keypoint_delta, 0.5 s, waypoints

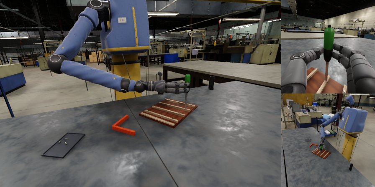R 241 211 726, 98 0 -20, -20 -1 -98, 23, tips 0 -23 176, 15 22 178, -15 22 178. Base. Camera 374, -2 31 95, 100 6 0

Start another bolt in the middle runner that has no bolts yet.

R500495501497502484503502512t500524490i500479491m500479492 B500500500
